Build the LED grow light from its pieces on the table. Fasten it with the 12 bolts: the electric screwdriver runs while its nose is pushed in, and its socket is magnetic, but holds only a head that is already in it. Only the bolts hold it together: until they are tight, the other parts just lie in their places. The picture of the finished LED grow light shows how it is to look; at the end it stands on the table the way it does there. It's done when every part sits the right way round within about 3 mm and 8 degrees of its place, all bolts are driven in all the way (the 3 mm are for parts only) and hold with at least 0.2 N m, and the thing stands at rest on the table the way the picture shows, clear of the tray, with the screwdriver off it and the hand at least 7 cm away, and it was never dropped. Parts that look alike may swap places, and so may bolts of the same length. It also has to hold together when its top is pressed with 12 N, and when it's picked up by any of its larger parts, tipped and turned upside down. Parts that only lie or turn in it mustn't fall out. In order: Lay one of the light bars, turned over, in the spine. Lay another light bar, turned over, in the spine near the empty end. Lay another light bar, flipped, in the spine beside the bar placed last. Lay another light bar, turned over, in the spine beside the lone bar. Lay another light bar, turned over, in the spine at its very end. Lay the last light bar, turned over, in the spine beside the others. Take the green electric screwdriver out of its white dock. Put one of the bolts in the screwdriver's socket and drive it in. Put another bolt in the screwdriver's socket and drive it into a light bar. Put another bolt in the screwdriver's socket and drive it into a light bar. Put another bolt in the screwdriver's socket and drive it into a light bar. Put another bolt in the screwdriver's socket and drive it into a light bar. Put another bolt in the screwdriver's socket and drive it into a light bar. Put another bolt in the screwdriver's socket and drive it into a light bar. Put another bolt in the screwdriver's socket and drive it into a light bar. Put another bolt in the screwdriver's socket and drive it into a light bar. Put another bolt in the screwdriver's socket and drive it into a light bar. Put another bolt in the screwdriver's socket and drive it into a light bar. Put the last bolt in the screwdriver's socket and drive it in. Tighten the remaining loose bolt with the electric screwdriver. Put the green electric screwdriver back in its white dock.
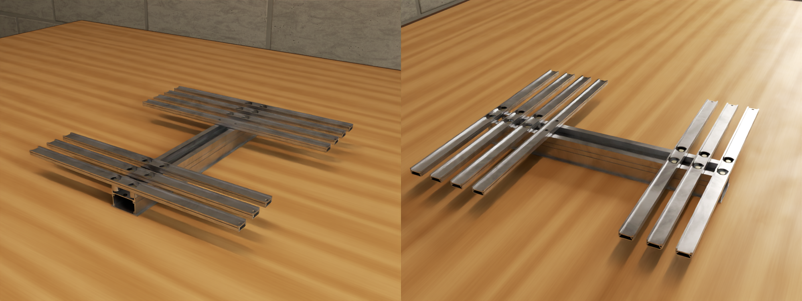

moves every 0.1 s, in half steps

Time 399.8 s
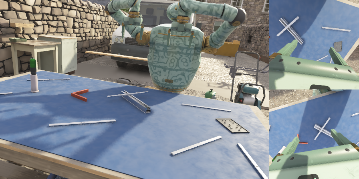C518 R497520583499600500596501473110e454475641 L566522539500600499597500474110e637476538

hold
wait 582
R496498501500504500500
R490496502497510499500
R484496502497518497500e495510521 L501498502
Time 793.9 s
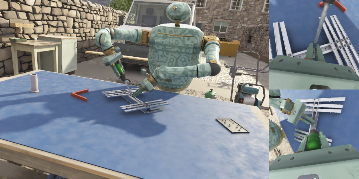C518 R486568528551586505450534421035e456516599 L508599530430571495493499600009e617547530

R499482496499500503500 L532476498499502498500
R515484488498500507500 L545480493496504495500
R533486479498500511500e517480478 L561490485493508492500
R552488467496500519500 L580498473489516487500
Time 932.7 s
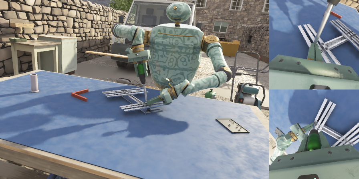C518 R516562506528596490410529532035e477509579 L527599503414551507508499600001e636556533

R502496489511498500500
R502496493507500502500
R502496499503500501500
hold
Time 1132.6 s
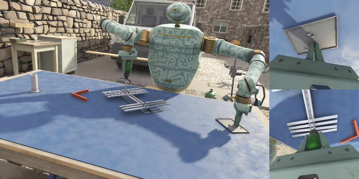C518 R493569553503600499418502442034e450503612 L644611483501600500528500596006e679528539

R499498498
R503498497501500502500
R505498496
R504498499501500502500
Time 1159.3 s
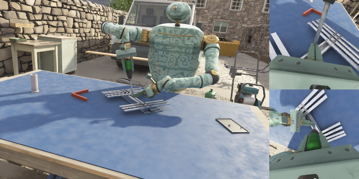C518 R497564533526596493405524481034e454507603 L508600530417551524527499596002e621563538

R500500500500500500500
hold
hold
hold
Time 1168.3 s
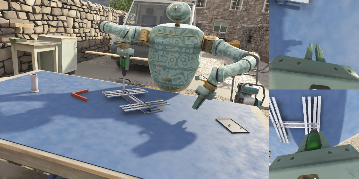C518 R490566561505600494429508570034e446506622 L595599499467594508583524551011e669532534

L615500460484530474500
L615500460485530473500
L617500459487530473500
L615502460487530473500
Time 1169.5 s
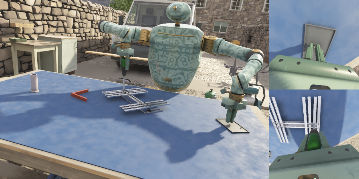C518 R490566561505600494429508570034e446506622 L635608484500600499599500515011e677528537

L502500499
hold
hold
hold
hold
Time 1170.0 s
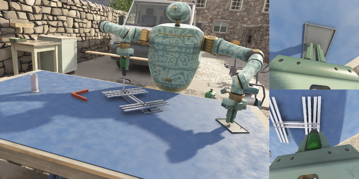C518 R490566561505600494429508570034e446506622 L635608484500600499599500515011e677528537

hold
hold
hold
hold
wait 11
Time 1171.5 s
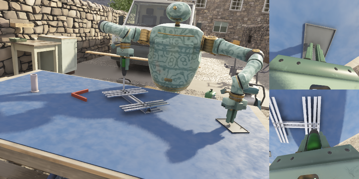C518 R490566561505600494429508570034e446506622 L635608484500600499599500515011e677528537

hold
hold
hold
hold
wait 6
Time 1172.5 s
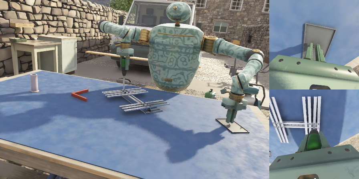C518 R490566561505600494429508570034e446506622 L635608484500600499599500515011e677528537

hold
hold
hold
hold
R501498502
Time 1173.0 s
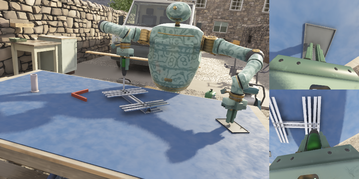C518 R490566561505600494429508570034e446506622 L635608484500600499599500515011e677528537

R501504502 L501500502
R500508500501500502500
R500506500 L501504502
R502502499 L501508502
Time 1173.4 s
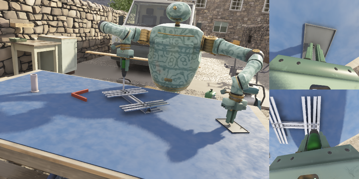C518 R490568560504600494429507570034e446506621 L635609484500600499599500515011e677528537

R502500499 L501510502
R500498500501500502500 L500508500
R500498500 L498506501
R502498499
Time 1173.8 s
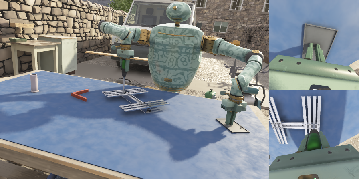C518 R490569560504600495429506570034e446506620 L635611484500600499599500515011e676529537

R502500499503500501500
L501500502500500500503
R502500499
L501498502500500500493
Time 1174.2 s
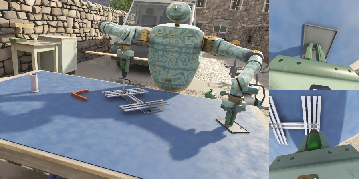C518 R490569560503600496429505571034e447506619 L635611484500600499599500515014e676529537

R501498497501500502500
R503498497 L500498500500500500491
R504498499
R503498503
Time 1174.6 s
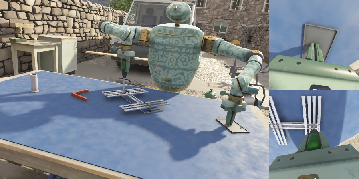C518 R490569559502600497429504571034e447506618 L635611484500600499599500515006e676529537

R501498504500500500500
R499498503503500501500
R498498501
R499498498
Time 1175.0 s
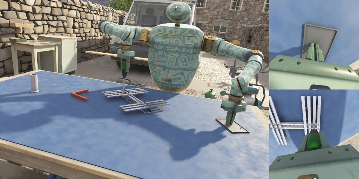C518 R490569559502600498429503571034e447506618 L635611484500600499599500515006e676529537

R501498497501500502500
hold
R502500499501500502500
R502500499501500502500
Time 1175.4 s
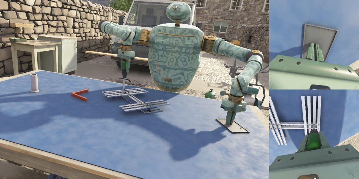C518 R491569559501600499429502571034e448506616 L635611484500600499599500515006e676529537

hold
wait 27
L501498502
R501504502 L501496502
R501506502 L500490500
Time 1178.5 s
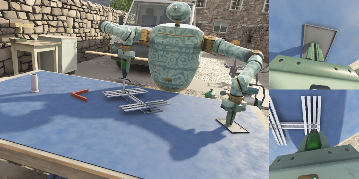C518 R491570559501600499429502571034e448506616 L635611484500600499599500515006e676529537

R501508502 L500486500
R500508500 L504488505
R500508500 L508492510
L511498511
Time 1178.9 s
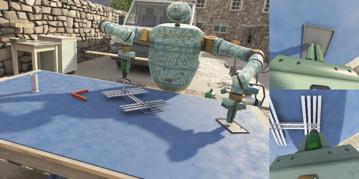C518 R491570559501600499429501571034e448506616 L636608485500600499599500515006e678528538

L511502511
L507508508
L504510505
L501510502
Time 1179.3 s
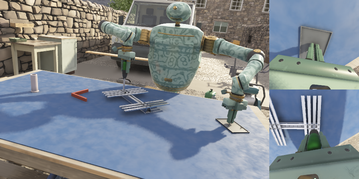C518 R491570559501600499429501571034e448506616 L638610487500600499599500515006e679528539

L500508500
R501506502
L500500500500500500515
L500500500500500500507
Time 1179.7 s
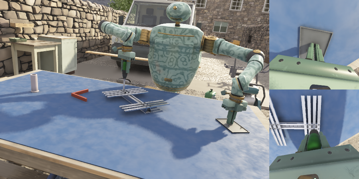C518 R491570559501600499429501571034e448506616 L638611487500600499599500515008e679529539

R500500500
hold
hold
L500498500
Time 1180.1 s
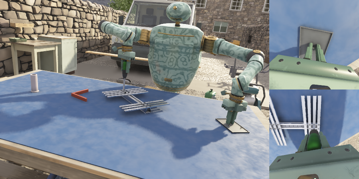C518 R491570559501600499429501571034e448506616 L638611487500600499599500515013e679529539

L501498497500496500500
L502498493500488500500
L504498488500478500500
L505498485500474500500
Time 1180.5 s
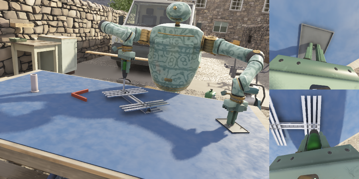C518 R491570559501600499429501571034e448506616 L638611486500600499598500521013e678529538

L504500483500472500500
L501502487500478500500
L500500494500486500500
L501500497
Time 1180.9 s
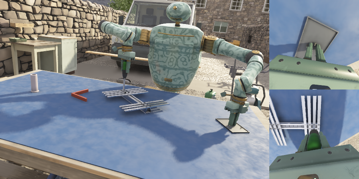C518 R491570559501600499429501571034e448506616 L639611483500600500592500538013e676530537

L502500499498498501500
L500500500
hold
hold
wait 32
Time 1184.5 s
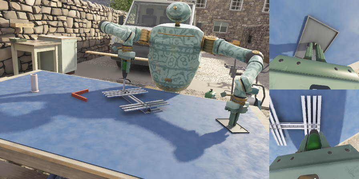C518 R491570559501600499429501571034e448506616 L639611483500600499592500539013e677530538

L500498500500500500495
hold
hold
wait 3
L501500502500500500494
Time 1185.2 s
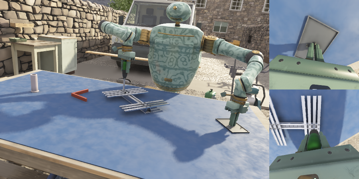C518 R491570559501600499429501571034e448506616 L639611483500600499592500539006e677530537

hold
hold
hold
hold
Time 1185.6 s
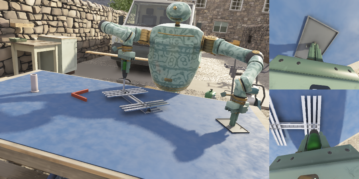C518 R491570559501600499429501571034e448506616 L639611483500600499592500539001e677530538

L500494500
L498486501
L498466501
L494448502
